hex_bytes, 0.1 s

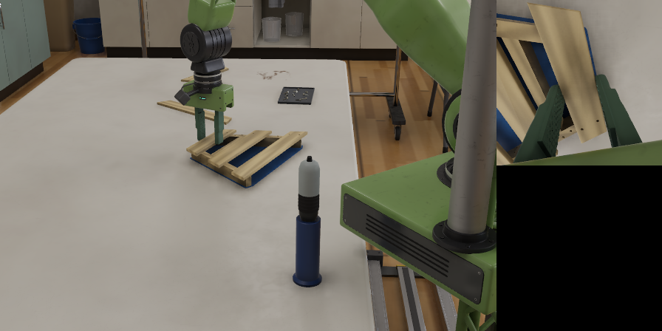R -101 593 1534, 0 100 -1, -87 0 50, 38. Base. Camera 1381, -1 39 92, 100 2 0

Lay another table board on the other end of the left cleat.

8008008008008008007D2800800800
